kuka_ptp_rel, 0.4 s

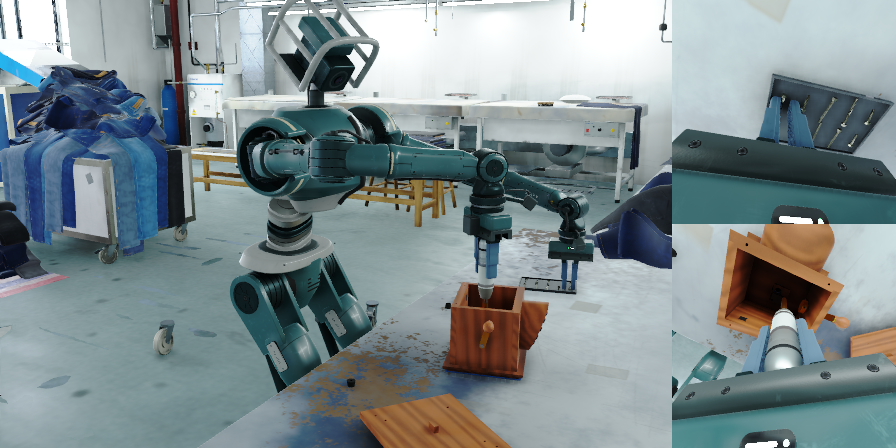R joints 99 33 -102 76 -81 85 -8, 555 -196 197, 1 0 -100, 76 -64 1, 32. L joints 68 32 -77 46 -104 77 -64, 592 333 15, 0 0 -100, -97 -23 0, 11. Torso joints 377. Base. Camera 1020 -1482 623, -52 82 -24, 85 53 -2

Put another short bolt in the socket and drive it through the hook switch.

R: PTP_REL {A1 0.04, A2 0.25, A3 -0.01, A4 0.42, A5 -0.04, A6 -0.02, A7 0.16}
R: GRIP(0.2)
L: GRIP(10.7)
